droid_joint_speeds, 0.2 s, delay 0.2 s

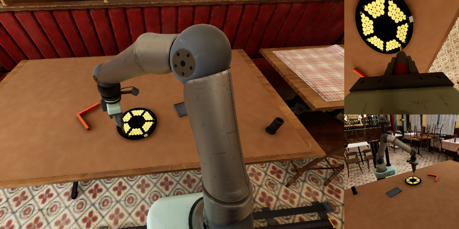R joints -14 28 30 99 -11 55 -57, 441 324 124, -5 8 -100, -97 -24 3, 30. Torso joints 404. Base. Camera 7 140 651, 64 -7 -77, -12 -99 0

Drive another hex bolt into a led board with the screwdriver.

[0.00, 0.02, -0.01, 0.00, -0.01, -0.01, 0.00, 1.00, -0.001, 0.000, 0.000, 0.00]
